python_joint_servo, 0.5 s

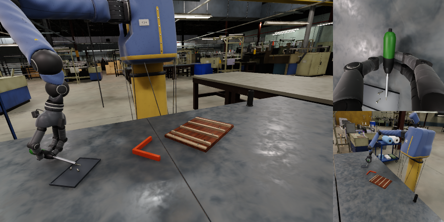R joints 85 60 -122 98 -60 -28 -23, 672 -601 45, 12 -34 -93, -86 44 -27, 23, tips 0 -23 176, 15 22 177, -15 22 177. Torso joints 849. Base. Camera 1343 -292 374, -91 27 -31, 30 95 -6
arm.servo_j([1.476, 1.051, -2.136, 1.708, -1.045, -0.494, -0.401])
arm.gripper.move(0.023)
arm.move_thumb(0.000, -0.023, 0.176)
arm.move_index(0.015, 0.022, 0.177)
arm.move_middle(-0.015, 0.022, 0.177)
torso.move(0.849)
base.move(0.000, 0.000, 0.000)

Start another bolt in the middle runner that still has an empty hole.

arm.servo_j([1.471, 1.029, -2.126, 1.706, -1.065, -0.492, -0.368])
arm.gripper.move(0.008)
arm.move_thumb(0.000, 0.000, 0.167)
arm.move_index(0.015, 0.003, 0.170)
arm.move_middle(-0.015, 0.003, 0.170)
